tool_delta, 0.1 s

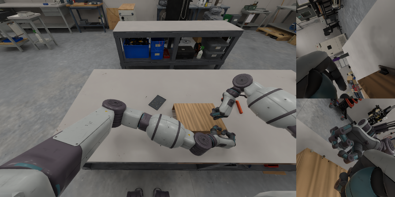R 412 575 340, -38 91 16, -41 -1 -91, 0, tips 47 78 127, 30 52 80, 7 50 80. L 453 577 242, 55 25 80, -82 -4 57, 0, tips 24 -43 133, 27 -74 135, 9 -54 93. Base. Head 0 50. Camera 708, 0 77 64, 100 0 0

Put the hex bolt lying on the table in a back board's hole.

R500500500t500501499i500500500m500500500 L483521483488501502501t500499500i500502499m500500496
